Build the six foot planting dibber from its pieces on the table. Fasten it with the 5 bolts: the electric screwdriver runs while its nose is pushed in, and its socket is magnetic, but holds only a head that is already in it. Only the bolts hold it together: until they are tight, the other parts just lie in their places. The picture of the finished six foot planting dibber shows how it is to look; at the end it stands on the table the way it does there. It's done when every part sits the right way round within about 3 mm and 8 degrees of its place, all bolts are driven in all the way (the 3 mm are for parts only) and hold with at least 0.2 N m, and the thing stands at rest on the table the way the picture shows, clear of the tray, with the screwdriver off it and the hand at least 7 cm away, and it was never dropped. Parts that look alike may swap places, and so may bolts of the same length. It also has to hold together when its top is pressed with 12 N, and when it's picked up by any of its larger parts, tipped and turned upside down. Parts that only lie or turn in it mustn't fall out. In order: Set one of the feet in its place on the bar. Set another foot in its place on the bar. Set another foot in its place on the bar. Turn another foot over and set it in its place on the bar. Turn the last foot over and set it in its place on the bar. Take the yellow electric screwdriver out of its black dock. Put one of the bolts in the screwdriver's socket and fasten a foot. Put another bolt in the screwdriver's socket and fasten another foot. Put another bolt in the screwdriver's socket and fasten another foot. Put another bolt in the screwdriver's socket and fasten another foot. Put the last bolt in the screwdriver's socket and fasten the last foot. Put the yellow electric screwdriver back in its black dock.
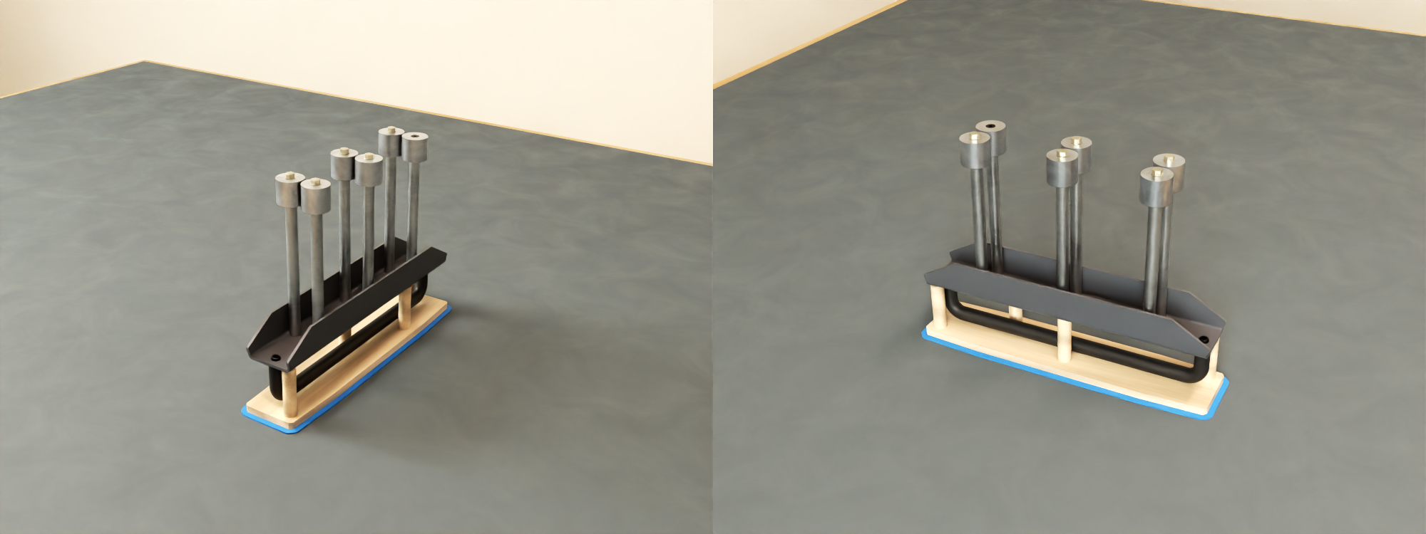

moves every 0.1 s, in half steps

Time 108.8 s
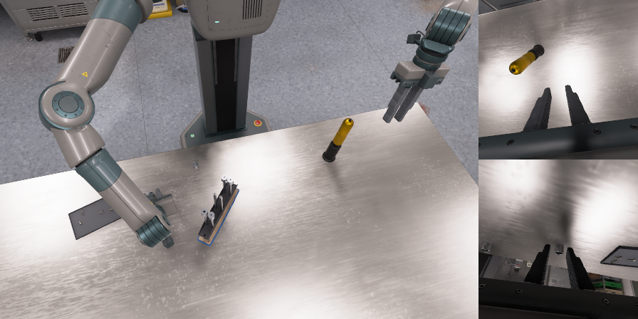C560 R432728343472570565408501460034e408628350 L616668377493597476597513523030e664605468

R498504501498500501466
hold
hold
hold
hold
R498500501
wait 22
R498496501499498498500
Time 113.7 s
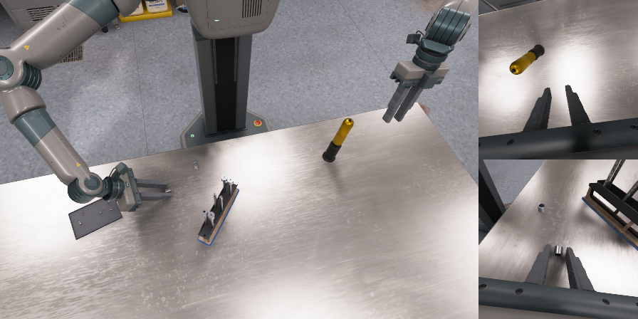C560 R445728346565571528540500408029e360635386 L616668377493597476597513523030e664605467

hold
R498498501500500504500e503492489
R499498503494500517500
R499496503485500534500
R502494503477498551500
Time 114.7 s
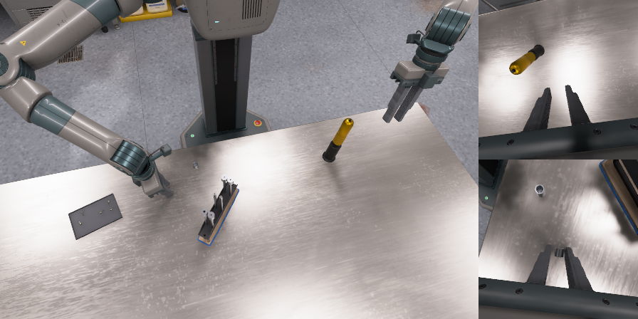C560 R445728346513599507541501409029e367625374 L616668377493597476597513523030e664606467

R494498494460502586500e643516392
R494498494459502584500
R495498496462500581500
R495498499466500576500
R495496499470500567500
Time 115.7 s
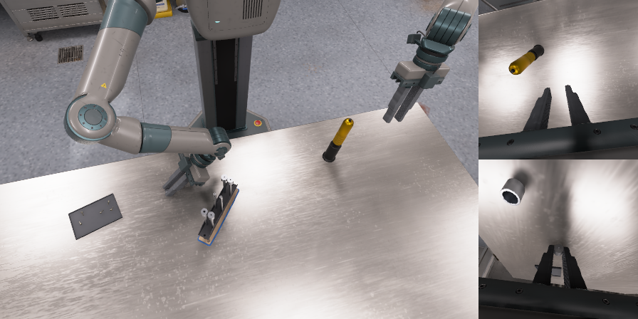C560 R444728345435571472540500408018e416637350 L617668377493597476597513523030e664605468

hold
hold
hold
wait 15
R500486500500500496500
R503464498498502492500
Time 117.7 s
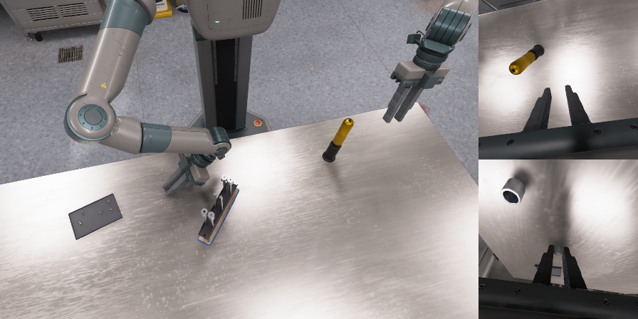C560 R444727345436571472540500408018e416637350 L617668377493597476597513523030e664605468

R517436493494506478500
R534414487489512458500
R551402479485518439500e409422514
R558400477482522427500
R563406472483526420500 L497498502
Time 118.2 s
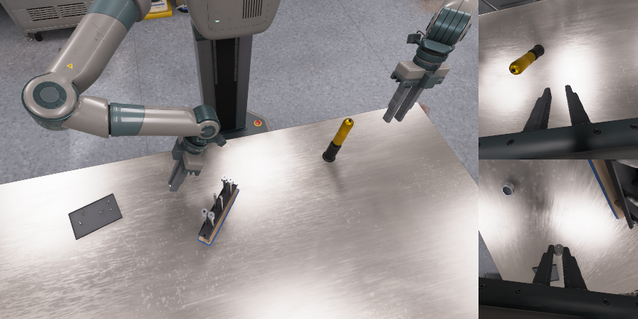C560 R453709341462587470526479406018e402624352 L616668377492597476597513523030e664605468

R564414471485528416500
R566420470491530415500
R564418471496530414500
R563418472499530415500
R563416472502528413500e402490574
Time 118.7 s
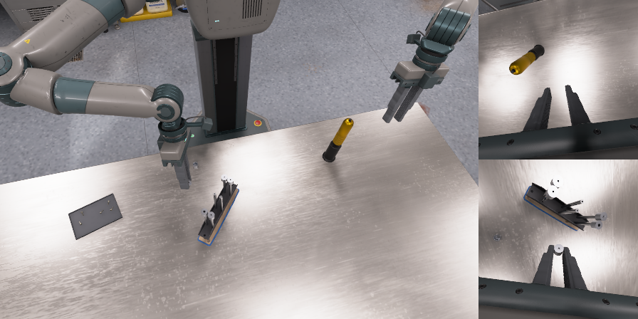C560 R467692335511594468488469406018e378618364 L616668377492597476597513523030e664605468

R572426469505528414500
R588440464509526413500
R596462462513524420500
R593486461513520432500
R577508469511514447500
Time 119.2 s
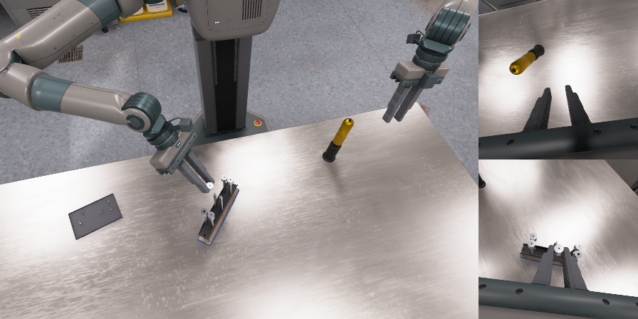C560 R485683328555578469459492409018e367622374 L616668377493597476597513523030e664606467

R554524477506510464500
R532528488504506479500
hold
R504510500
hold
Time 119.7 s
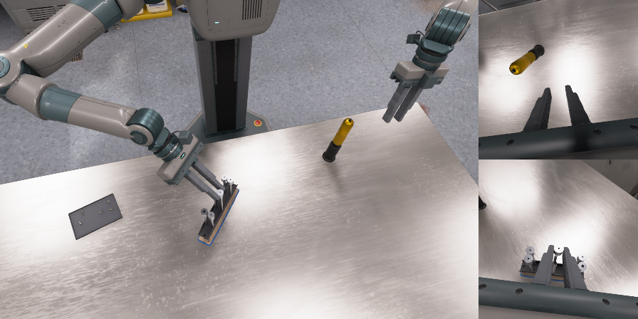C560 R491687325563571469456500410018e368628374 L616668377493597476597513523030e664606467

hold
hold
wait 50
R498500501
R501504502e503496498
R501510502
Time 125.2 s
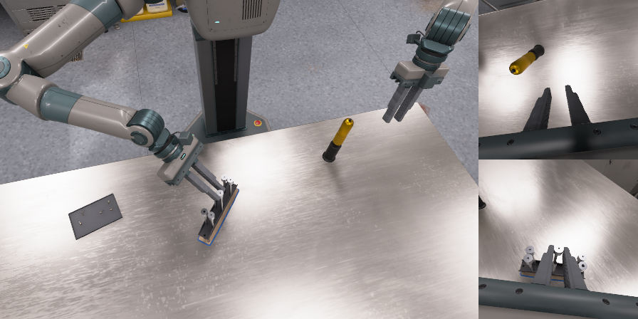C560 R491688325563571469456500410018e368628374 L616668377493597476597513523030e664606467

R501512502
R499514503
R499512503
R499512503
R499512503
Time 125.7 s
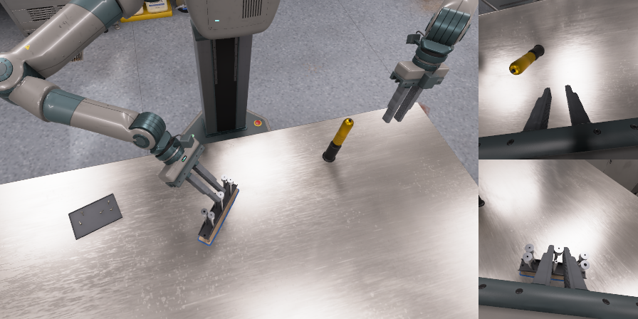C560 R491691325563571469456500410018e369629374 L616668377493597476597513523030e664605467

R499512503
R499512503
R499514503
R498514501
R500512500
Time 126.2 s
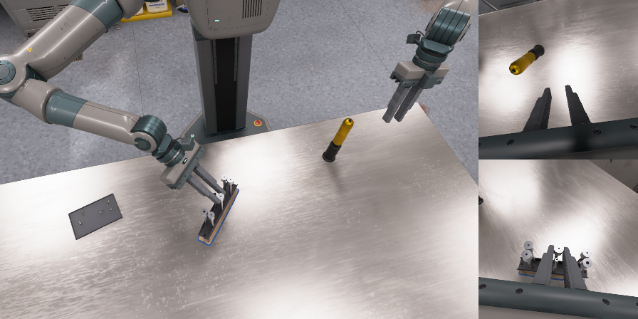C560 R491694325563571469456500410018e369631374 L616668377493597476597513523030e664605468

R500508500
R501506502
R499504503
R499504503
R499498503
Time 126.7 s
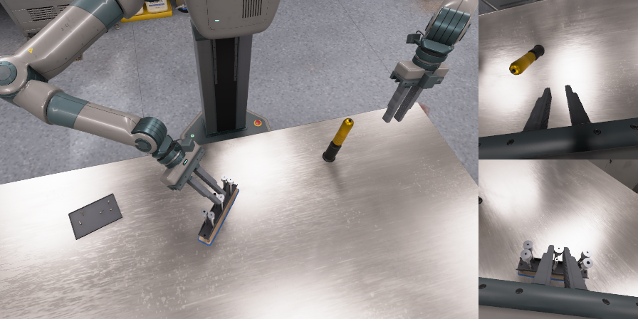C560 R491695325563571468456500410018e370632374 L616668377493597476597513523030e664605467

hold
hold
hold
hold
hold
R498498501
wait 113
R499500503
R499502503
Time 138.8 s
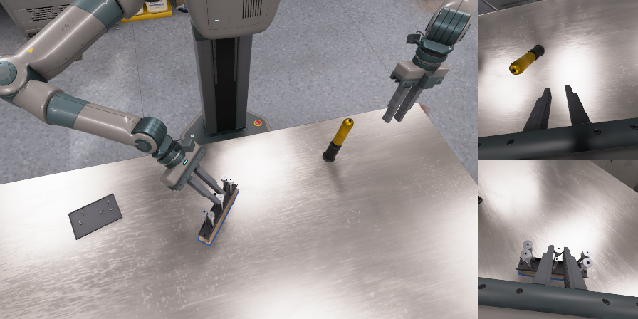C560 R491695325563571469456500410018e370631374 L616668377493597476597513523030e664605468

hold
R499504503
hold
R498498501500500500500
hold
hold
hold
R499498503
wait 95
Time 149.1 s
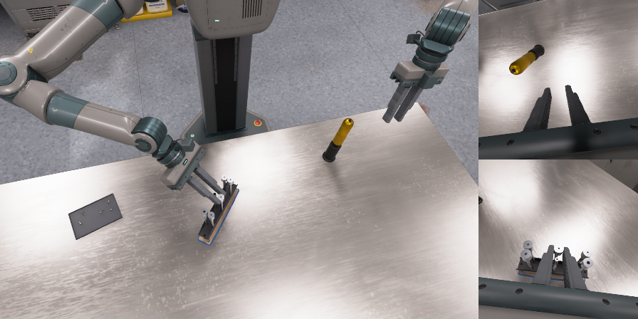C560 R491695325563571468456500410018e369632374 L616668377493597476597513523030e664605468

R499498503500500500515
R499498503500500500512
hold
hold
R498496501
R497490502
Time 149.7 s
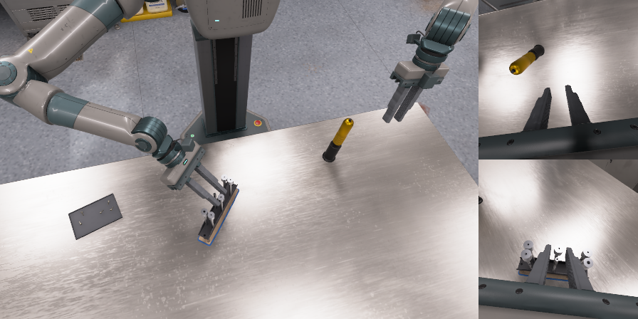C560 R491694325563571469456500410030e370632374 L616668377493597476597513523030e664605468

R493482504
R488472507
R484460512502500499500
R484446512504502500500
R481438523513508502500
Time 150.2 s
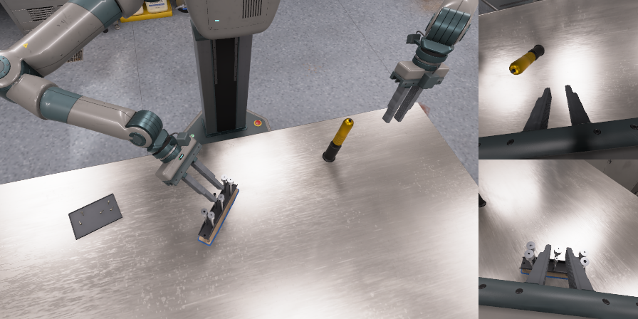C560 R489688326563571469455501411030e367628376 L616668377493597476597513523030e664605468

R469444553532520507500
R454468583553536511500e485460506
R446502602567550516500
R446536606575560521504
R450562597575566525500
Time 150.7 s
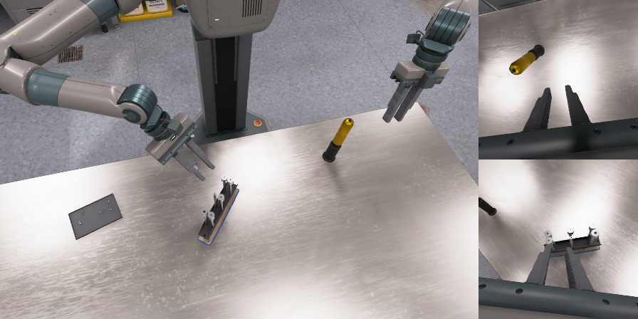C560 R481684342551584481433525430034e364622377 L616668377493597476597513523030e664604468

R454576588574570531500
R456584579570574535500e543520463
R459590576566576540500
R459592576560576543500
R461594576553572543500
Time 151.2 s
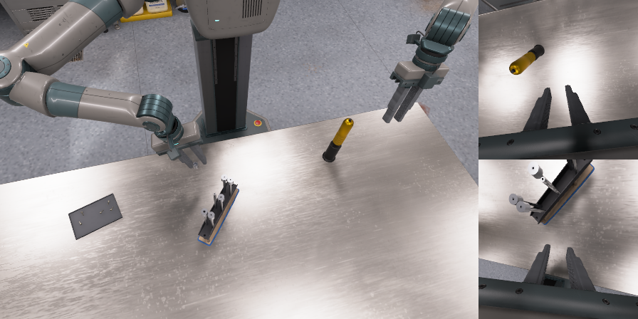C560 R472701358525597508404526490034e372627371 L616668377493597476597513523030e664605467

R467586573542560540500
R473576565529546534500
R481562546519530524500
R486548531512520516500e519522493
R492528514
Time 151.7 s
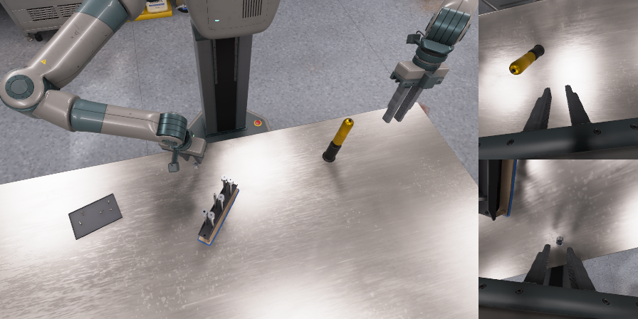C560 R466717370508597524403502526034e379635368 L616668377493597476597513523030e664605468

R495512508
hold
R499500503
hold
hold
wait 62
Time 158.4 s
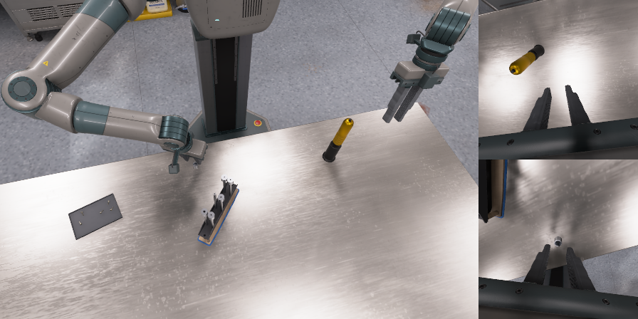C560 R466719371507597525404500528034e379635367 L616668377493597476597513523030e664605468

R498502501503500498500
R498512501522500494500
R498524501542500489500
R500530500557500483500
R503530501560500481500
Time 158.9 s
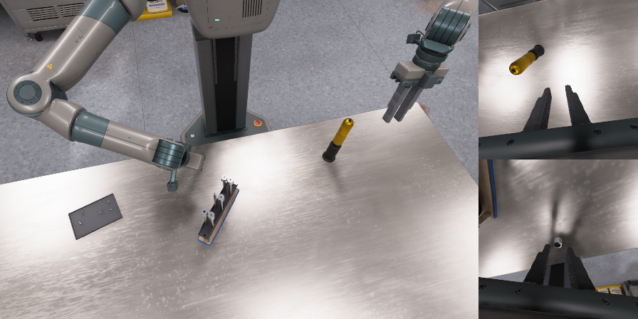C560 R466723371513587547404499528034e380638368 L616668377493597476597513523030e664605468

R501526502556500481500
R502524503546500484500
R501522502529500490500
R501518502
R500512500
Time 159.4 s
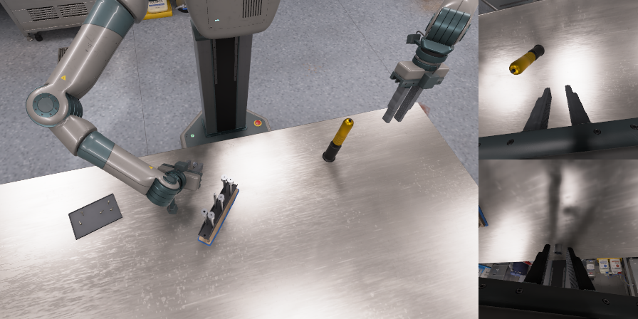C560 R467728371520570568404501527034e386647367 L616668377493597476597513523030e664605468

R498506501500502500466
hold
hold
hold
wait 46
R501496502
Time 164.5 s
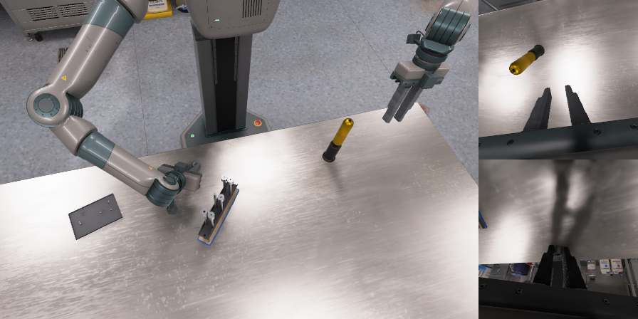C560 R466728371520571568404501528018e386647367 L616668377493597476597513523030e664605468

R500478500495496496500
R500458500487492487500
R507452500470480469500
R515460505452468450500
R522474510438456439500
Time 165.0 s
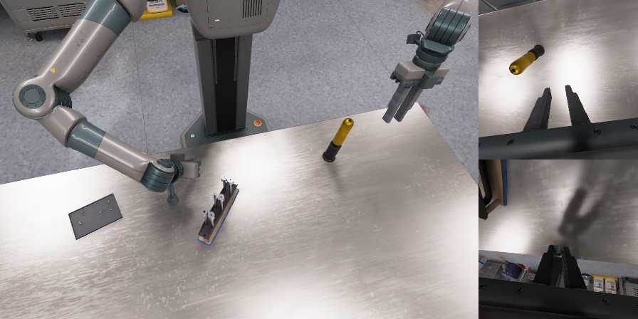C560 R468722371527578556404523513018e380643370 L616668377493597476597513523030e664605468

R525484511432452436500
R528492512427450439500
R527496510424448443500e438490553
R528500509420448447500
R527504510417448454500
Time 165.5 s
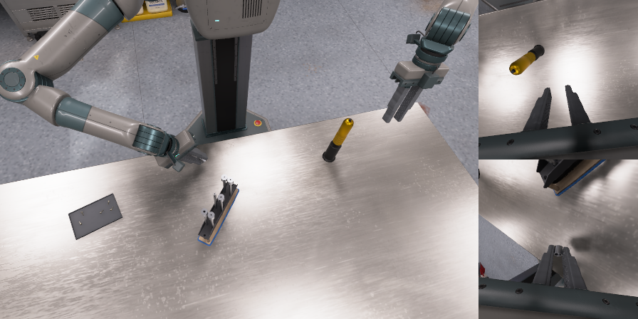C560 R474721373546585524426552457018e366641381 L616668377493597476597513523030e664605468

R528506509413448459500
R529508510411448464500
R528512509410450470500
R526516508410454474500
R518524508422462481500
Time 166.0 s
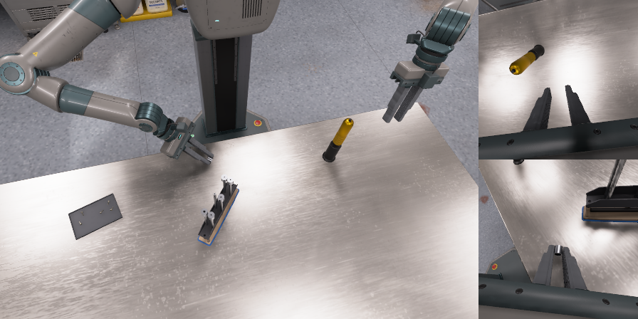C560 R480724374563577491462520410018e358645393 L616668377493597476597513523030e664605467

R511530507436470487500
R505528504460482491500
R501518502479490496515
R498506501493498500511
R498500501498500501500
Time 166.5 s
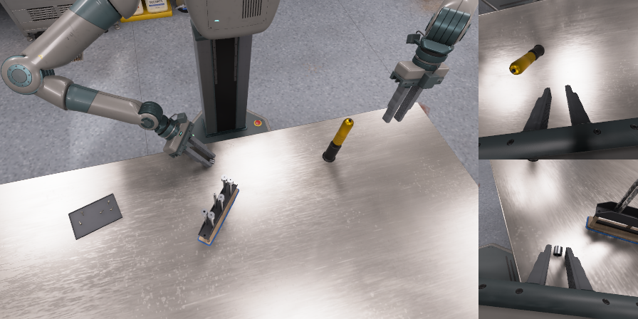C560 R481728374568571480472500404029e357650400 L616668377493597476597513523030e664605467

hold
hold
R498500501504500514500
R498500501508500530500
R500498500514500547500
